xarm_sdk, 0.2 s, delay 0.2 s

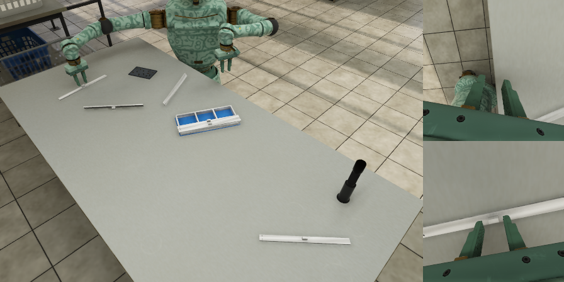R 506 -670 34, 0 0 -100, 74 -67 0, 34. L 551 150 113, 0 0 -100, 37 -93 0, 30. Base. Camera 1985 9 965, -72 3 -70, 5 100 -1
right.set_servo_cartesian([505.7, -670.1, 34.3, 179.9, 0.2, 47.7])
right.set_gripper_position(260)
left.set_servo_cartesian([551.0, 149.6, 112.7, 180.0, -0.1, 21.9])
left.set_gripper_position(231)
base.move(0.0, 0.0, 0.0)

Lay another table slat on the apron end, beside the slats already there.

right.set_servo_cartesian([506.5, -670.0, 31.9, 179.7, 0.1, 47.7])
left.set_servo_cartesian([551.1, 149.7, 112.6, 180.0, -0.1, 21.9])
